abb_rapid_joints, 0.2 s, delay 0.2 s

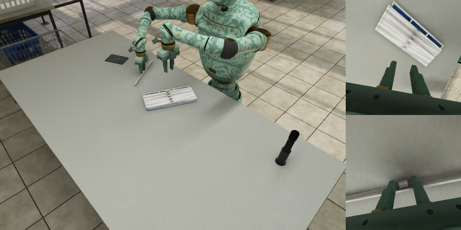R joints 89 68 -93 108 -127 91 75, 472 -359 24, 0 0 -100, -88 -48 0, 34. L joints 115 8 -85 71 142 -124 14, 557 10 253, 0 0 -100, -100 6 0, 30. Torso joints 224. Base. Camera 1272 824 965, -48 -53 -70, -73 68 -1
T_ROB_R: MoveAbsJ [89.3,68.1,-93.0,107.8,-127.2,91.2,75.5], vmax, fine, tool0;
T_ROB_R: g_MoveTo 33.8;
T_ROB_L: MoveAbsJ [115.2,7.6,-85.3,71.0,142.2,-123.7,14.4], vmax, fine, tool0;
T_ROB_L: g_MoveTo 29.8;
Set_torso [223.7];
Set_base [0.0,0.0,0.0];

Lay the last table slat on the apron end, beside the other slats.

T_ROB_R: MoveAbsJ [88.9,67.6,-92.8,110.4,-128.3,91.8,78.5], vmax, fine, tool0;
T_ROB_R: g_MoveTo 34.4;
Set_base [0.0,-0.1,0.0];
